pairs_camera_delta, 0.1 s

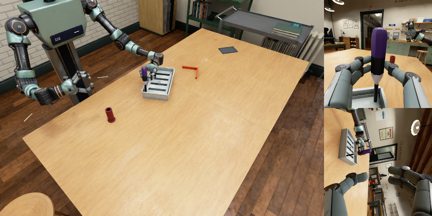R -367 -147 978, 87 -39 31, 2 -59 -81, 40, tips 0 -29 129, 12 28 131, -12 28 131. L -106 -199 1182, -35 65 -67, -94 -25 24, 24, tips 0 20 145, 12 -21 146, -12 -21 146. Base. Camera 877, -1 -69 -72

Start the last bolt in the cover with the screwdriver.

R: position x=+1 y=+0 z=+0 rotation rx=+0.0 ry=-0.1 rz=+0.1 grip=+1 thumb thumb_x=+0 thumb_y=+0 thumb_z=+0 index index_x=+0 index_y=+0 index_z=+0 middle middle_x=+0 middle_y=+0 middle_z=+0 | L: position x=+0 y=+3 z=+3 rotation rx=+0.4 ry=-0.1 rz=+0.1 grip=-15 thumb thumb_x=+0 thumb_y=-23 thumb_z=-10 index index_x=+0 index_y=+18 index_z=-7 middle middle_x=+0 middle_y=+18 middle_z=-7 | base forward=+0 left=+0 turn_left=+0.0
